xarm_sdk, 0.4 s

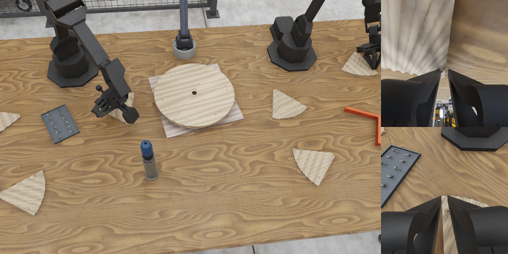R 289 -342 800, -39 -51 -77, -79 61 0, 9. L 183 796 778, 62 18 -76, -27 96 0, 10. Camera 1031 -111 1744, -54 8 -84, 11 99 2
right.set_servo_cartesian([289.1, -342.1, 800.3, -179.8, -40.0, -127.5])
right.set_gripper_position(118)
left.set_servo_cartesian([182.6, 795.6, 778.4, 179.9, 40.4, -164.4])
left.set_gripper_position(133)

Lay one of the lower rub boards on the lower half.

right.set_servo_cartesian([289.2, -342.1, 800.5, -179.8, -39.9, -127.5])
left.set_servo_cartesian([183.2, 794.3, 778.4, 180.4, 40.5, -164.2])
left.set_gripper_position(0)
